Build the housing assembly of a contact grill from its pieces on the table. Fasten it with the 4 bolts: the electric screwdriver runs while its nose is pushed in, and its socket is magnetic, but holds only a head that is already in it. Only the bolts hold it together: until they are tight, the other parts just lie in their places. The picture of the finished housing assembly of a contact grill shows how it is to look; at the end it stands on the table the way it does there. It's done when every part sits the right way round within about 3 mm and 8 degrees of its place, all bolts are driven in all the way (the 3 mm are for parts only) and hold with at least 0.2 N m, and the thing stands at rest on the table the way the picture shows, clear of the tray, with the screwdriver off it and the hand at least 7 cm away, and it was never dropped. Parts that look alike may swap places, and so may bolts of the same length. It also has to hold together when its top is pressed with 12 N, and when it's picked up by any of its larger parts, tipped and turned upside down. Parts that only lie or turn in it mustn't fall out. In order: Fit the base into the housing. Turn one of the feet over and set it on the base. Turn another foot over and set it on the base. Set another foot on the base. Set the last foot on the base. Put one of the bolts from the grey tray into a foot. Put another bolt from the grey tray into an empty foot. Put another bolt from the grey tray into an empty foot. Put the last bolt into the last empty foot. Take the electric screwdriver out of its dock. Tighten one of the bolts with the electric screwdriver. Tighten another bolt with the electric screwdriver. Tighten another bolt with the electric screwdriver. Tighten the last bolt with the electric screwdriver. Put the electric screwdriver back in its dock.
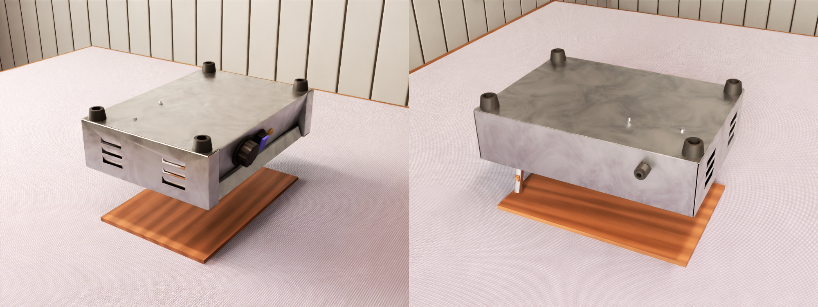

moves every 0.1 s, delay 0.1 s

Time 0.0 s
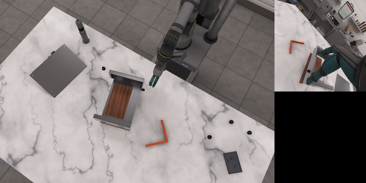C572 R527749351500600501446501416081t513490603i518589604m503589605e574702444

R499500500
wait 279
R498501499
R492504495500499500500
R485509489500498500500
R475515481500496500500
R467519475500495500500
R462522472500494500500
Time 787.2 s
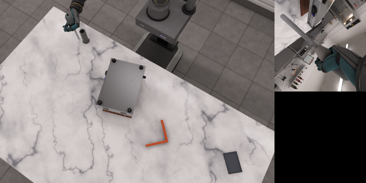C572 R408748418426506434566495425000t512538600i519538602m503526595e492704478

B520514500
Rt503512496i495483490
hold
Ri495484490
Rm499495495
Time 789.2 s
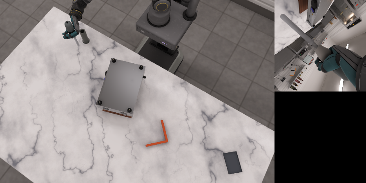C572 R408748406426506433566495425000t512538600i519539603m503526595e493704467

R516498468i495482489
R521498458m499495496
R524497452
R525498450
R526498450
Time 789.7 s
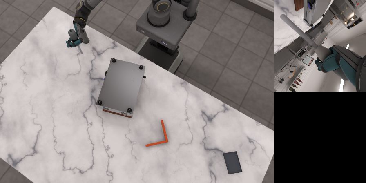C572 R414747394426506433566495425000t512538600i519539603m503526595e496701463

R526498450
R526498450i495482488
R525499450
R524499450500500500500
R524498451t504512495
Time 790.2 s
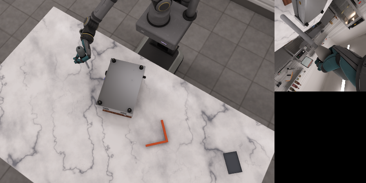C572 R427747369426506434566495425000t511538600i518538602m503526595e499700456

R524498451
R525497451
R525498450m499495495
R525497450i495483489
R524499453
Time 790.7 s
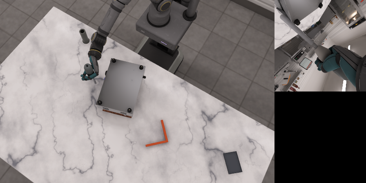C572 R437747348426506433566495425000t511538600i518538602m503526595e500703448

R522500458
R515503471
R508504483
R502503494
hold
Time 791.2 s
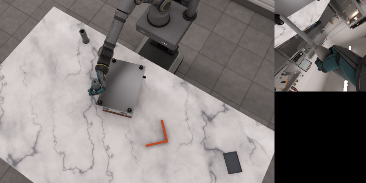C572 R446748329426506434566495425000t511538600i518538602m503526595e499708440

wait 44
Rm499494495
hold
hold
hold
hold
hold
hold
hold
hold
hold
hold
hold
hold
hold
Rm499494494
hold
hold
hold
hold
hold
hold
hold
hold
hold
hold
hold
hold
hold
hold
hold
hold
R499499499
R496499495
R494500491
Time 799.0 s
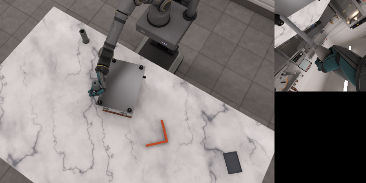C572 R446748328426506434566495425000t511538600i518537602m503526594e499708439

R493500488
R493500488500501499500
R494501491
R496501494
hold
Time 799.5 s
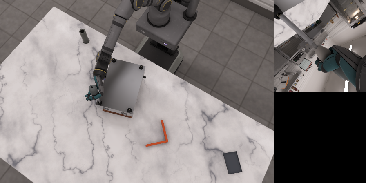C572 R443749323425506434566495425000t511538600i518537602m503526594e497713436

hold
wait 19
R500500501
R500501501
R500502501
R500502500
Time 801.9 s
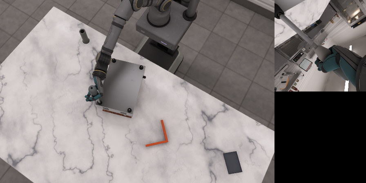C572 R443749322425506434566495425000t511538600i518537602m503526594e497713435

R500502500
R500502500
R500502501
R500503501
R500502501
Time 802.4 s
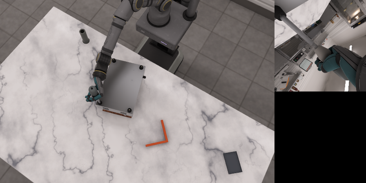C572 R443751322425506434566495425000t511538600i518537602m503526594e496714435

hold
hold
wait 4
Re493504504
hold
Ri495482488
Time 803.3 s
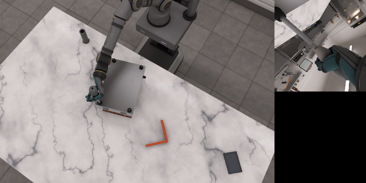C572 R443751323425507434566495425000t511538600i518537602m503525594e496714435

Ri495483489
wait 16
R499501500
R499500500
R500499500
R500499501
R500498500
hold
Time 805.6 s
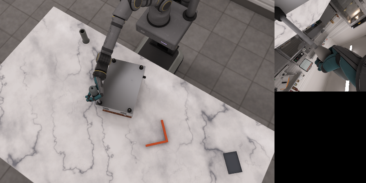C572 R443751323425507434566495425000t511538600i518537602m503525594e495715436

R499498499
R498498499500499500500
hold
R499499500
hold
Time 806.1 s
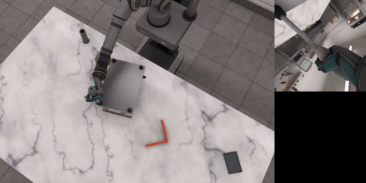C572 R442750322425506434566495425000t511538600i518537602m503525594e495715436

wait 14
Rt505513495
Rm499495495
hold
hold
hold
R499499500
hold
hold
R500499500
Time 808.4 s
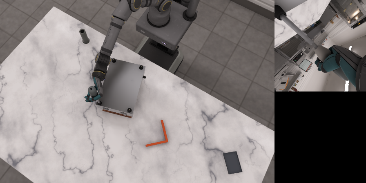C572 R442751322426506433566495425000t511538600i518537602m503525594e494716436

hold
R500500500
R500500501
R500500501
R500500501
hold
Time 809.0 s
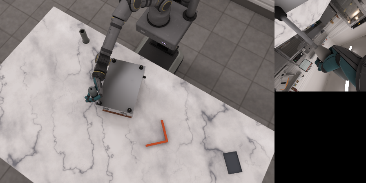C572 R442751322426506433566495425000t511538600i518537602m503525594e494716436

R500500501
R500500501
hold
R500500500
hold
hold
R500499500
hold
hold
hold
Rm499495496
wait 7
Rm499495495
hold
R499500501
R499501501
R499502501
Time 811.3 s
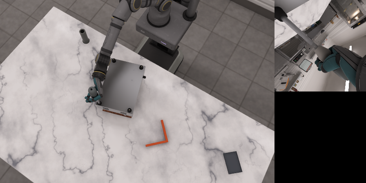C572 R442751322426506433566495425000t511538600i518537602m503526594e494716436

hold
R499503500
R499504499
hold
hold
R500504500
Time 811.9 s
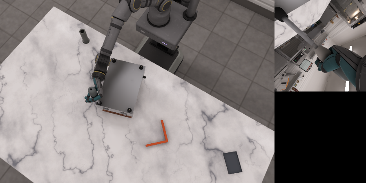C572 R442752322426506434566495425000t511538600i518537602m503526594e494716436

hold
hold
hold
hold
R499504500
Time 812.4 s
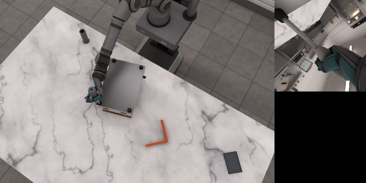C572 R442752322426507433566495425000t511538600i518537602m503526594e494716436

hold
hold
hold
R499504500
hold
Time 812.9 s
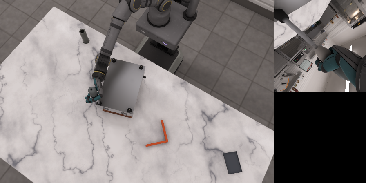C572 R442752322426507433566495425000t511538600i518537602m503526594e494716435

hold
R499504499
hold
R499504500
hold
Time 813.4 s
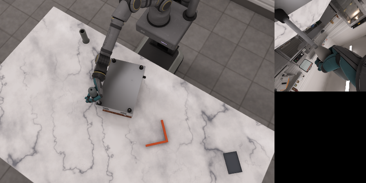C572 R442753322426507433566495425000t511538600i518537602m503526594e494717435

R499505500
hold
hold
hold
hold
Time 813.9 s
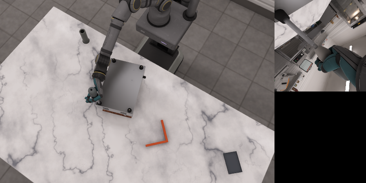C572 R442753322426507433566495425000t511538600i518537602m503526594e494717435

R500505500
hold
hold
hold
hold
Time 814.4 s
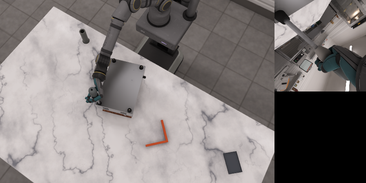C572 R442753322426507433566495425000t511538600i518537602m503526594e494717435

hold
R499505500
hold
hold
hold
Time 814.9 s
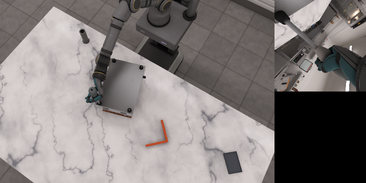C572 R442753322426507433566495425000t511538600i518537602m503526594e494717435

hold
hold
R498505500
hold
hold
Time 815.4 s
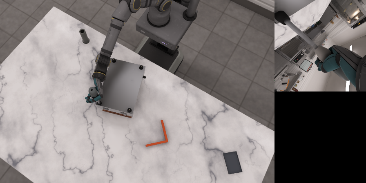C572 R442753322426507433566495425000t511538600i518537602m503526594e494717435

R499505499
hold
hold
R499505500
hold
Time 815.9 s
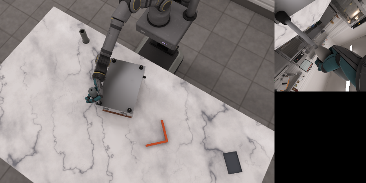C572 R442754322426507433566495425000t511538600i518537602m503526594e494717435

Ri495484490
R499505500
hold
hold
hold
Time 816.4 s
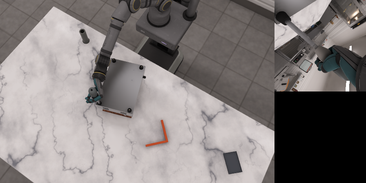C572 R442754322426507433567495426000t511538600i519538602m503526594e493717435

hold
hold
hold
hold
hold
hold
hold
hold
hold
hold
hold
hold
hold
hold
hold
hold
hold
hold
hold
Rm499495496
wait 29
R499501500
R499496500
R499488500
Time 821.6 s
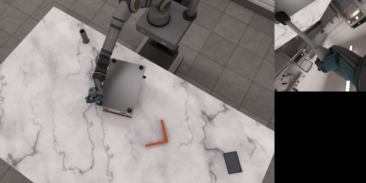C572 R442753322426507434566495425000t512538600i519538602m503526595e494717435

R499481500
R503474500
R509474500499499500500
R521482499500497500500
R533490498500494500500
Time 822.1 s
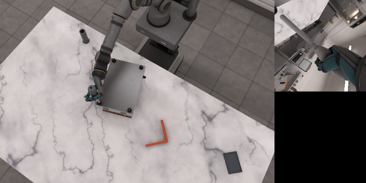C572 R444745321426506433567494426000t512538600i519538602m503526595e495714437

R543497497500493500500
R547499497500492499500
R549500496500492500500
R548499496500491500500
R549500496500491500500
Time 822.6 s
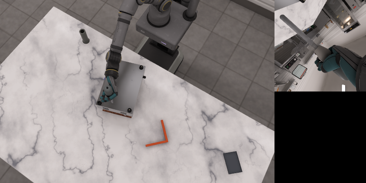C572 R464744319434506425575495434000t512538600i519538602m503526595e500708439

R549500496501492499500
R545503497501493499500
R540508497501493499500
R528510498500495500500
R516511499500497500500
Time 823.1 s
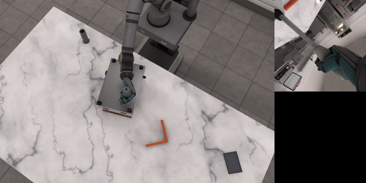C572 R485746317444506418582494443000t512538600i519538602m503526595e505705439

R505507500
hold
hold
R500499501
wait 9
Rt504512495
hold
Ri495483489
hold
hold
Ri495482488
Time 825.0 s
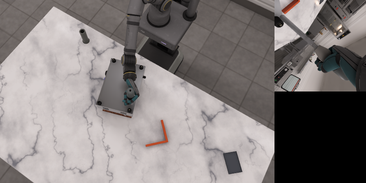C572 R488748317445506417583494445000t511538600i518537602m503526595e505705437

hold
hold
Rm499495495
Ri495483489
hold
hold
Ri495484489
hold
Ri495483489
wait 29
Ri495484489
hold
Ri495483489
hold
hold
Ri495484490
hold
hold
hold
hold
hold
hold
hold
hold
Rm500496496
hold
hold
hold
hold
hold
hold
hold
hold
hold
hold
hold
hold
hold
Rt504512496
hold
hold
hold
hold
Rm499496497
hold
hold
hold
hold
hold
hold
hold
hold
hold
hold
R498499498
R497499494501500499500t505513495
R495500490
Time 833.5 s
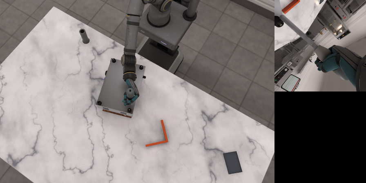C572 R488748317445506417583494445000t511538600i519538602m503526595e505705437

R495500488
R495499488
R495499488
R496500490
R497502493
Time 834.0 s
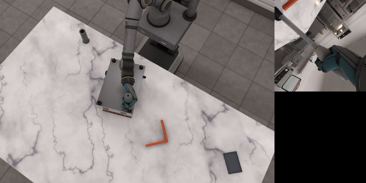C572 R486749311445506417583494445000t512538600i519538602m503526595e503709434

hold
hold
R500499501
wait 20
R499499501
R499500501
R499501501
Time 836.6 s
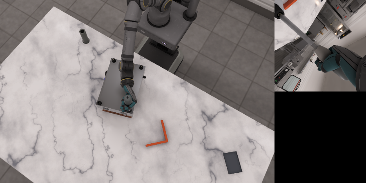C572 R485750309445506417583494445000t512538600i519538602m503526595e503711432

hold
R500501501
hold
hold
hold
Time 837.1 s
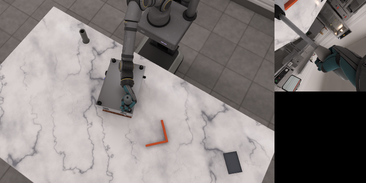C572 R485750310445507417583494445000t512538600i519538602m503526595e503711432

hold
hold
hold
R499499500500500500500
hold
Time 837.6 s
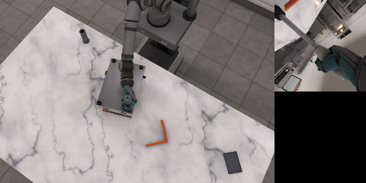C572 R485750310445507417583495445000t511538600i519538602m503526595e503711432

hold
hold
Re495502501
hold
hold
hold
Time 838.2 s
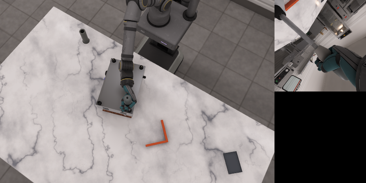C572 R485750310445507417583495445000t512538600i519538602m503526595e501711433

hold
R500499501
hold
hold
hold
hold
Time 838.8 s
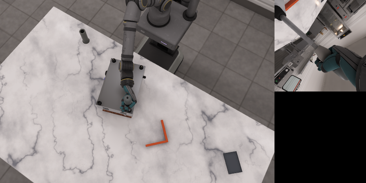C572 R485751310445507417583494445000t512538600i519538602m503526595e501712433

R501499500500495500500
R502499499501490500500
R502500499501486500500
R503500499501485499500
R503501499500485499500
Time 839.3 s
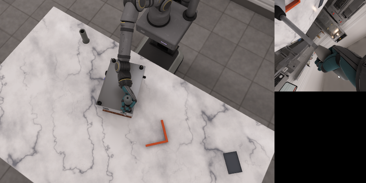C572 R486751309456507411589495455000t512538600i519538602m503526595e499714433

R503501499500484499500
R504501499500484500500
R504501500501484500500
R504501500501485500500
R503501500500486500500
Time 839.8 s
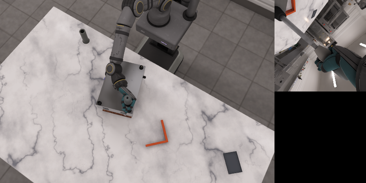C572 R489751308479507403597494478000t512538600i519538602m503526595e497719430

R501500500500494500500
R498500500500504500500
R497499500499511500500
R496499501499515500500
R496499501500515500500
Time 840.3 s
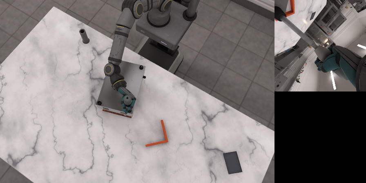C572 R489751308479507402598494479000t512538600i519538602m503526594e496721429

R495499502500516500500
R496499502500516500500
R496499503500516500500
R497499502500515500500
R496499502500514500500
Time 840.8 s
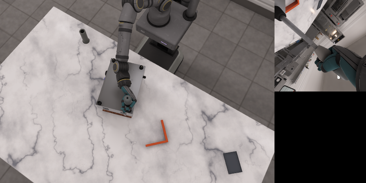C572 R486751309456507411589494455000t512538600i519538602m503526594e497715433

R498500502500510500500
R498500502501506500500
R499499501
hold
hold
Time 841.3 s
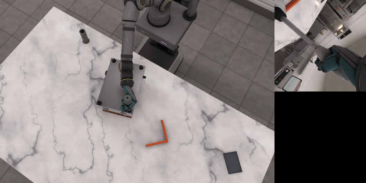C572 R485751310445508417583495445000t512538600i519538602m503526594e499713433

hold
hold
hold
hold
hold
R500499501500500500500
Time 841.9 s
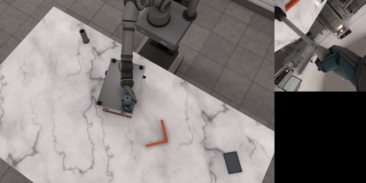C572 R485751309445508417583495445000t512538600i519538602m503526594e499713433

hold
hold
hold
hold
hold
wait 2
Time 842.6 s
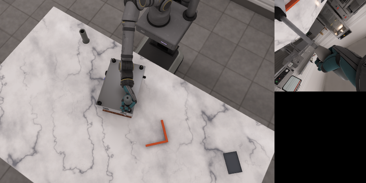C572 R485751310445507417583495445000t512538600i519538602m503526594e499713433

hold
hold
hold
hold
hold
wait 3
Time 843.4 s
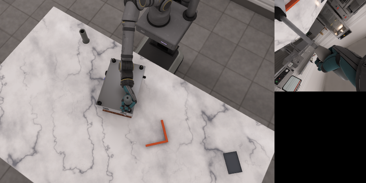C572 R485751310445507417583495445000t512538600i519538602m503526594e499713433

hold
hold
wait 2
R500498501
R500497500
hold
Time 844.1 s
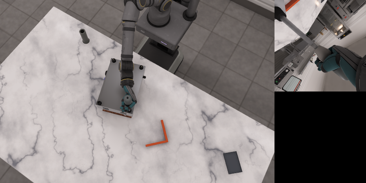C572 R485751310445507417583495445000t512538600i519538602m503526594e499713433

R501498499
R501499499500500500500
R501499499
hold
hold
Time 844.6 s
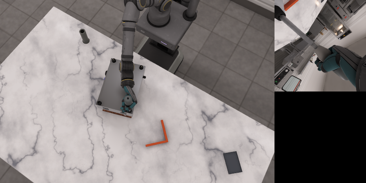C572 R485751309445507417583495445000t512538600i519538602m503526594e500713433

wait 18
R500499500
hold
R500500500
hold
R499500501
R500500501
hold
R500500501
